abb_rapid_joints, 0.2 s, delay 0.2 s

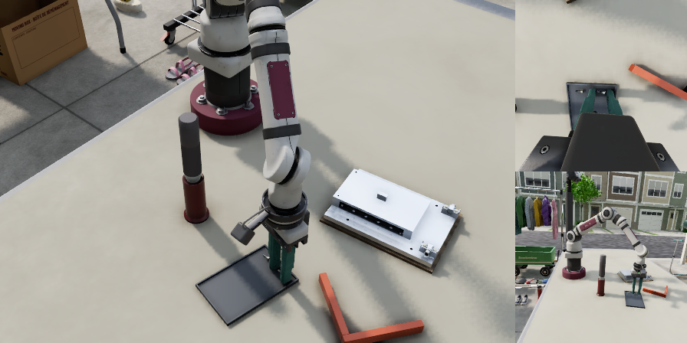R joints 38 53 85 -13 49 -123, 370 -288 17, 0 0 -100, 96 -29 0, 21. Camera 716 -785 821, -45 57 -69, 77 63 1
MoveAbsJ [37.8,52.7,85.1,-13.1,48.6,-123.4], vmax, fine, tool0;
g_MoveTo 21.2;

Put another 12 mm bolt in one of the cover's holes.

MoveAbsJ [37.7,52.9,85.1,-13.1,48.4,-123.2], vmax, fine, tool0;
g_MoveTo 0.2;
